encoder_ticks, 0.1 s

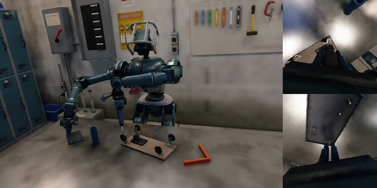R joints 83 49 -97 72 -107 88 -54, 527 -426 30, -6 -33 -94, 98 -19 0, 9. L joints 100 6 -95 63 -80 90 -2, 537 -2 178, 1 -1 -100, -86 -51 0, 36. Torso joints 313. Base. Camera 1493 541 677, -87 -36 -32, -35 93 -10
2988,2611,940,2869,830,3047,1438,9,3181,2116,971,2767,1142,3076,2021,36,313,0,0,2048

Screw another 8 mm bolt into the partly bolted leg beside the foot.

2980,2611,939,2868,827,3038,1440,9,3180,2116,970,2769,1140,3074,2022,0,313,0,0,2048
